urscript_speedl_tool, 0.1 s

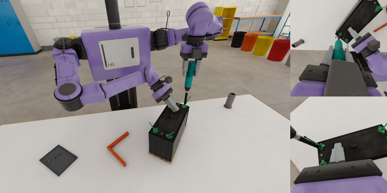R 128 407 488, 59 69 -42, -58 1 -81, 0. L 188 246 535, 0 100 -1, -100 0 1, 37. Base. Camera 1334, -2 56 83, 100 4 0

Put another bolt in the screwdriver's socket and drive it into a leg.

speedl(in_tool([0.000, 0.000, 0.000, 0.00, 0.00, 0.00]), a=5) # right
rq_move(255) # right
speedl(in_tool([0.000, 0.000, 0.024, 0.00, 0.00, 0.00]), a=5) # left
rq_move(254) # left
set_base([0.000, 0.000, 0.00])
